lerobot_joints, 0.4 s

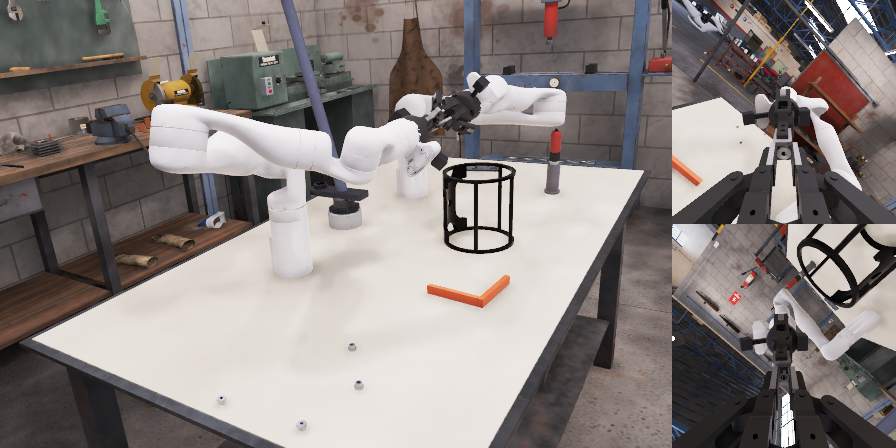R joints -72 73 -84 123 -27 44 155, 374 -176 348, 0 100 0, -70 0 -71, 10. L joints -18 93 -105 124 -48 -23 90, 374 -126 351, 1 -100 -2, -73 -2 68, 15. Camera 917 -1345 588, -54 77 -34, 83 55 -8
{"right_j1.pos": -72.3, "right_j2.pos": 72.5, "right_j3.pos": -84.3, "right_j4.pos": 122.7, "right_j5.pos": -26.8, "right_j6.pos": 43.9, "right_j7.pos": 155.4, "right_grip.pos": 12, "left_j1.pos": -18.0, "left_j2.pos": 92.5, "left_j3.pos": -105.4, "left_j4.pos": 123.8, "left_j5.pos": -47.6, "left_j6.pos": -22.7, "left_j7.pos": 90.4, "left_grip.pos": 18}

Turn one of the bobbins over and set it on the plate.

{"right_j1.pos": -72.2, "right_j2.pos": 72.6, "right_j3.pos": -84.2, "right_j4.pos": 122.6, "right_j5.pos": -26.7, "right_j6.pos": 43.9, "right_j7.pos": 155.5, "right_grip.pos": 26, "left_j1.pos": -17.8, "left_j2.pos": 92.8, "left_j3.pos": -105.6, "left_j4.pos": 123.8, "left_j5.pos": -47.5, "left_j6.pos": -22.7, "left_j7.pos": 90.2, "left_grip.pos": 9}
